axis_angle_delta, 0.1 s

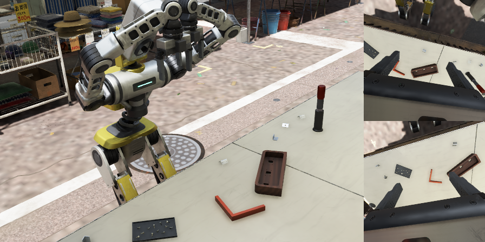R 397 -72 478, 0 -1 -100, 1 100 -1, 110. L 245 140 442, 0 0 -100, -2 100 0, 110. Base. Camera 1399 -932 930, -68 59 -43, 68 73 -6

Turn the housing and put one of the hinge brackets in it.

right position: -0.1 -1.4 -1.1; rotation: 0.00 0.00 -1.00 8.0
left position: 1.6 0.4 -1.5; rotation: 0.00 0.00 1.00 6.0
base: 0.0 0.0 0.0
